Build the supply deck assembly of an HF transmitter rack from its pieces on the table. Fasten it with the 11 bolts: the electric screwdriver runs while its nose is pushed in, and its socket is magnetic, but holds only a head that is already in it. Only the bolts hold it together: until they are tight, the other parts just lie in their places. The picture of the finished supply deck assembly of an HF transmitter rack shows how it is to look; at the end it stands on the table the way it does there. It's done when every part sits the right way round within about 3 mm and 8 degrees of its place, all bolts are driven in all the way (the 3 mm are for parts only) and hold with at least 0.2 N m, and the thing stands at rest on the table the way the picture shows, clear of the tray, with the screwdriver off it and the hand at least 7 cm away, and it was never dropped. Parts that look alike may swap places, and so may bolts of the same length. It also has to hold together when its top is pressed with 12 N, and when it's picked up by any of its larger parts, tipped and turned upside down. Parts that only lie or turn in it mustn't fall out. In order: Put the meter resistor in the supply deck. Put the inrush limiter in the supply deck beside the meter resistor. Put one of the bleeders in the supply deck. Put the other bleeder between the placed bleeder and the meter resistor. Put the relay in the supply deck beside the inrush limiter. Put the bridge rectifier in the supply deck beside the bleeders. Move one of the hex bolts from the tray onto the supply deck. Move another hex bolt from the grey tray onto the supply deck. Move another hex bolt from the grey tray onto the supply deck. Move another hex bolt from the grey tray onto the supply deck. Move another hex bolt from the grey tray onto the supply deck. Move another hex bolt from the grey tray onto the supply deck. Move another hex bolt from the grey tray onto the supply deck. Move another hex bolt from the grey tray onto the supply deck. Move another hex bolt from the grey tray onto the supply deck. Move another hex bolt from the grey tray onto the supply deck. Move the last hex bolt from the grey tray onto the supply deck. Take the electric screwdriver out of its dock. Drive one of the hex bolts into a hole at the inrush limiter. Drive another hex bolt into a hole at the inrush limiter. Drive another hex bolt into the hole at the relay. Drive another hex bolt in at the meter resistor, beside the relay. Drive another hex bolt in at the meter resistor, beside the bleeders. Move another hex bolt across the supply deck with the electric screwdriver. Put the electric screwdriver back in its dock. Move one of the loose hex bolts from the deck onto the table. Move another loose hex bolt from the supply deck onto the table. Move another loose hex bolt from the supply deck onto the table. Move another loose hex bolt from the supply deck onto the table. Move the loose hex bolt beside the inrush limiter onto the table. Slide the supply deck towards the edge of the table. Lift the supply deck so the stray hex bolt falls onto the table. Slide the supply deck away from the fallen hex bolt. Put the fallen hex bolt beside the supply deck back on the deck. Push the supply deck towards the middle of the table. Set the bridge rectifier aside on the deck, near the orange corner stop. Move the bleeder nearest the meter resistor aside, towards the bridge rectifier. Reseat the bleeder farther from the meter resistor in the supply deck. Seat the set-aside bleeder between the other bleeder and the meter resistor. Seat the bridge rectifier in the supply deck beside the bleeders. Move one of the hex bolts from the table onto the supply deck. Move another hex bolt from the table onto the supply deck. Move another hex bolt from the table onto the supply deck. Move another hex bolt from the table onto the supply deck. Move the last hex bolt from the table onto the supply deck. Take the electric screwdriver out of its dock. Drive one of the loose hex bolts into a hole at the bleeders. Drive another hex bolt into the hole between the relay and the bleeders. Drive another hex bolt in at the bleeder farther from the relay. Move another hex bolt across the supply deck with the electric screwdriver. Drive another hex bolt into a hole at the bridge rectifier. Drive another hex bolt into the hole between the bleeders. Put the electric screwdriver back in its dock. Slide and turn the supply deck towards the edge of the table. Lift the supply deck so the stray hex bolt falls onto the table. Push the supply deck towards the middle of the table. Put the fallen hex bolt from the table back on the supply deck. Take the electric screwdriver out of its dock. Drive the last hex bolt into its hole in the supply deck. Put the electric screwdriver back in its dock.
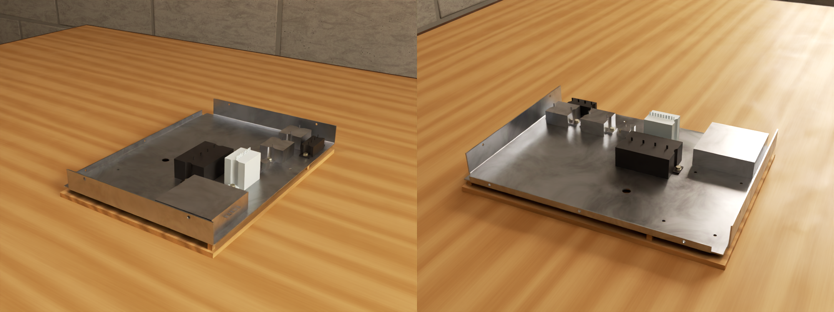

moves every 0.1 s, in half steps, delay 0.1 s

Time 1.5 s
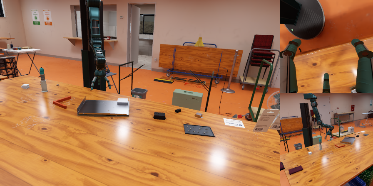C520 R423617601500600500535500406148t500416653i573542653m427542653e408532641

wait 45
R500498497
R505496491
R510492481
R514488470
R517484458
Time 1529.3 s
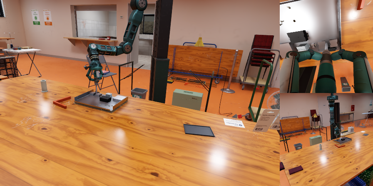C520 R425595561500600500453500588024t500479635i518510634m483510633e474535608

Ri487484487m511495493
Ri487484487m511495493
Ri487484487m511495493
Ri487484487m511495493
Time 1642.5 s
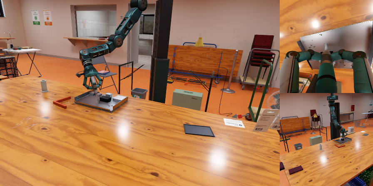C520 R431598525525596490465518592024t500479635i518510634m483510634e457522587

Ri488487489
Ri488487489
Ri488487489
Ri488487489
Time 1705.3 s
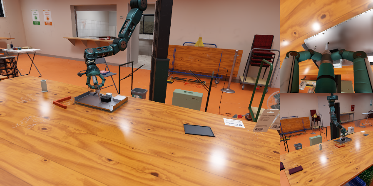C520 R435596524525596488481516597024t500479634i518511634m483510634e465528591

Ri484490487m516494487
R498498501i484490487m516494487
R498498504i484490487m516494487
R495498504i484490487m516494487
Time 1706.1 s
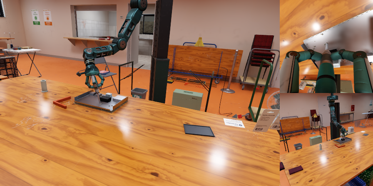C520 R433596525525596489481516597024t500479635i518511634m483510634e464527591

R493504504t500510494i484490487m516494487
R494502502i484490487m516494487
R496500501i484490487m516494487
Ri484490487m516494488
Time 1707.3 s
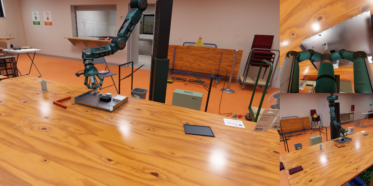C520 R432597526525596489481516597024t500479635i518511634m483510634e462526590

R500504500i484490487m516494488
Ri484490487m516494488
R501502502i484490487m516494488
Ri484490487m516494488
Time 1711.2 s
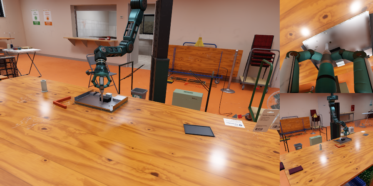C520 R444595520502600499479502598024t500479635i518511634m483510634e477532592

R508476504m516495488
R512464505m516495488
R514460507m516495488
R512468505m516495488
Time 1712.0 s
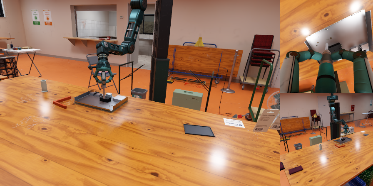C520 R447587521501600499479502598024t500479635i518511634m483510634e479533594

Rm516495488
Rm516495488
Rm516495488
Rm516495488
Rm516495488
Rm516495488
Rm516495488
Rm516495488
R498502501m516495488
R497508500m516495488
R496518495m516495488
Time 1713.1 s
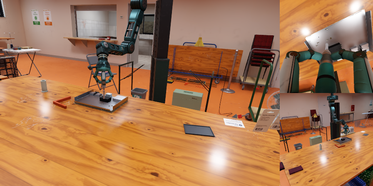C520 R447587521502600499479501598024t500479635i518511634m483510634e479533594

R494532492m516495488
R494532492m516495488
R493524495m516495488
R495512497m516495488
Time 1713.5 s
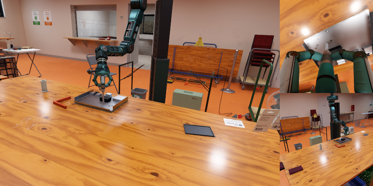C520 R445594520502600499479501598024t500479635i518511634m483510634e478533592

Rm516495488
Rm516495488
Rm516496488
Rm516496488
Rm516496488
Rm516496488
R503502500m516496488
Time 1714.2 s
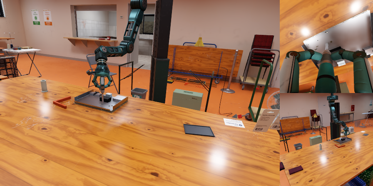C520 R445595520502600499479502598024t500479635i518511634m483510634e477532592

R503506500m516496488
R503506500m516496488
R500504500m516496488
R500502500m516496489
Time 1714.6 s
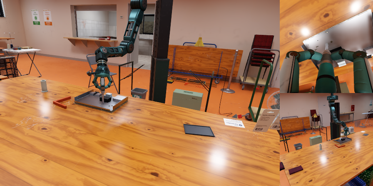C520 R445596520502600499479501598024t500479635i518511634m483510634e478532592

Rm516496489
Rm516496489
Rm516496489
Rm516496489
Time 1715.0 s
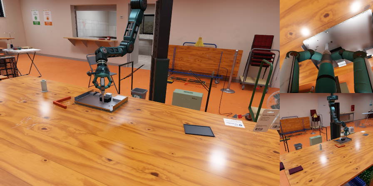C520 R445596520502600499479502598024t500479635i518511634m483510633e478532592

Rm516496489
Rm516496489
Rm516496489
R495500504m516496489
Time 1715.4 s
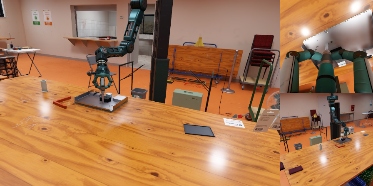C520 R445596520502600499479502598024t500479635i518511634m483510633e478532592

R491500505m516496489
Rm516496489
Rm516496489
Rm516496489
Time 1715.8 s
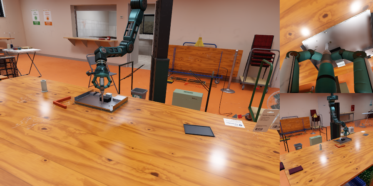C520 R444596520502600499479502598024t500479635i518511634m483510633e477532592

Rm516496489
Rm516496489
Rm516496489
Rm516496489
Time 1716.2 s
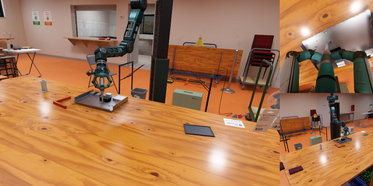C520 R444596520502600499479502598024t500479635i518511634m483510633e477532592

R500498500m516496489
Rm516496489
Rm516496489
R500496500m516496489
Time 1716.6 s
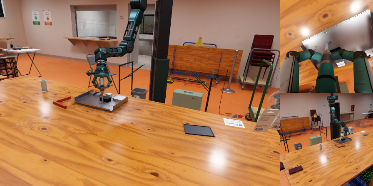C520 R444596520502600499479501598024t500479635i518511634m483510633e477532592

Rm516496489
Rm516496489
Rm516496489
Rm516496489
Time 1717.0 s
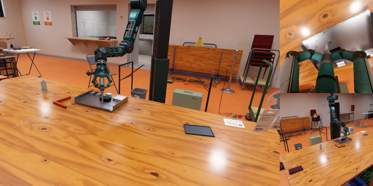C520 R444596520502600499479501598024t500479635i518511634m483510634e477532592

Rm516496489
Rm516496489
Rm516496489
Rm516496489
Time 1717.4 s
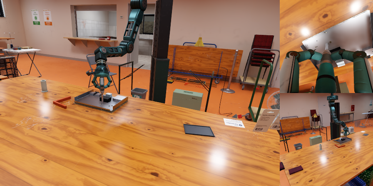C520 R444596520502600499479501598024t500479635i518511634m483510634e477532592

Rm516496489
Rt500509494m516496489
Rm516496489
R496500501499500498500m516496489
R490500503496500495500m516496489
R487498506498500494500m516496489
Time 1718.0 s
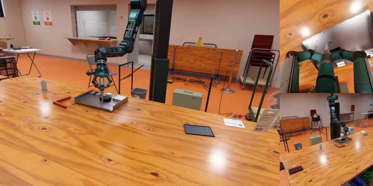C520 R444596520502600499479502598024t500479635i518511634m483510634e477532592

R485498507498500494500m516496489
R487498506496500493500m516496489
R487500506495500491500m516496489
R487500506495500491500m516496489
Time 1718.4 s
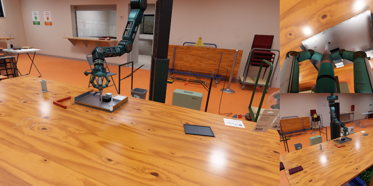C520 R441596521507600496479505598024t500479635i518511634m483510634e474532592

R487500506497500490500i482490485m516496489
R488500505497500490500m516496489
R487500506497500490500m516496489
R488500507495500491500m516496489
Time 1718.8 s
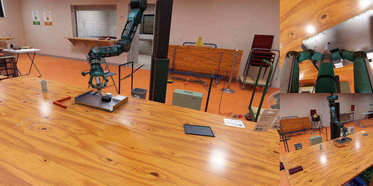C520 R439596522514599493480510597024t500479635i518511634m483510633e471530592

R488500507495500491500m516496489
R489500506495500491500m516496489
R490500503496500493500m516496489
R491502502498500494500m516496489
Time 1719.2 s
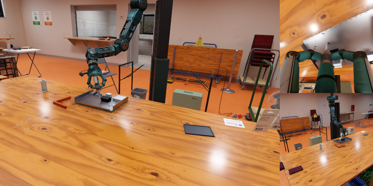C520 R437596524521597490481514597024t500479635i518511634m483510634e467529591

R491500502498500494500m516496489
R493500504m516496489
Rm516496489
R498498501m516496489
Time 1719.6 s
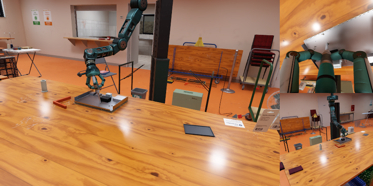C520 R435597524525596488481517597024t500479635i518511634m483510633e464527591

R497496500m516496489
Rm516496489
R498496501m516496489
R497496503m516496489
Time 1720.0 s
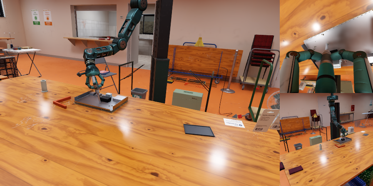C520 R434597524525596488481517597024t500479635i518511634m483510633e464527590

R493496504m516497489
R491498505m516497489
R491500505m516497489
R491502505m516497489
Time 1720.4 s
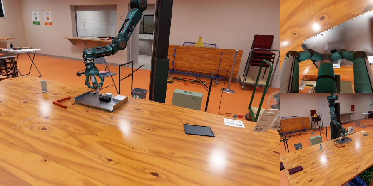C520 R433596525525596488481517597024t500479635i518511634m483510633e463527591

R491502502m516497489
R494502502m516497489
Rm516497489
R500500503m516497489
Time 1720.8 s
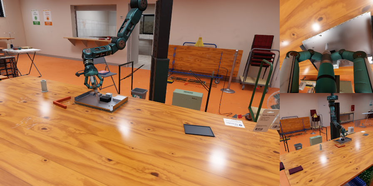C520 R432597525525596488481517597024t500479635i518511634m483510633e462526590

Rm516497489
Rm516497489
Rm516497489
Rm516497489
Rm516497489
Rm516497489
R500500500m516497489
R502502499m516497489
R502502499m516497489
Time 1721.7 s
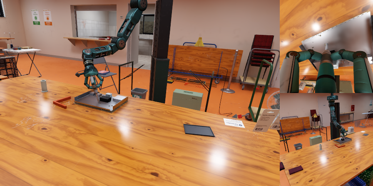C520 R432598525525596488481517597024t500479635i518511634m483510633e462526590

R500502500m516497489
Rm516497489
Rm516497489
Rm516497489
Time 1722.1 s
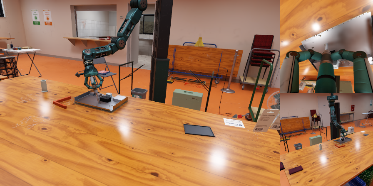C520 R432598525525596488481517597024t500479635i518511634m483510633e462526590

Rm516497489
Rm516497489
Rm516497489
Rm516497489
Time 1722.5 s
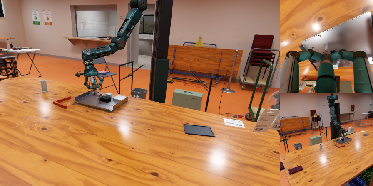C520 R432598525525596488481517597024t500479635i518511634m483510633e462526590

Rm516497489
Rm516497489
Rm516497489
Rm516497489
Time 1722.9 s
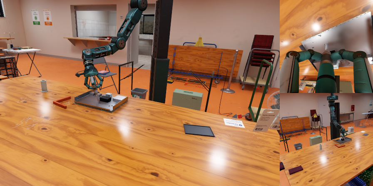C520 R432598525525596488481517597024t500479635i518511634m483510633e462526590

Rm516497489
Rm516497489
Rm516497489
Rm516497489
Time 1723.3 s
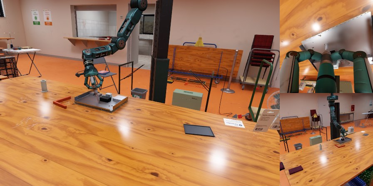C520 R432598525525596488481517597024t500479635i518511634m483510633e462526590

Rm516497489
Rm516497489
Rm516497489
Rm516497489
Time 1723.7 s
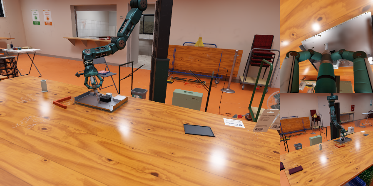C520 R432598525525596488481517597024t500479635i518511634m483510633e462526590

Rm516497489
Rm516497489
Rm516497489
Rm516497489
